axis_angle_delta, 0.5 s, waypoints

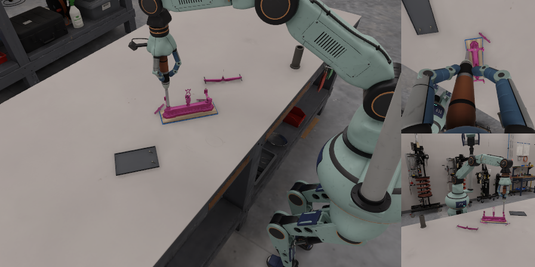R 607 172 225, -3 0 -100, 25 -97 0, 22, tips 0 -25 145, 14 7 144, -15 7 144. Base. Camera -13 787 836, 42 -55 -73, -80 -60 -1

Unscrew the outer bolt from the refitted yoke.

position: 0.3 0.3 0.1; rotation: 0.00 0.00 1.00 51.4; gripper: 0.8; thumb: -0.2 2.9 -1.7; index: -1.9 -1.4 -1.4; middle: 2.8 -2.6 -2.7
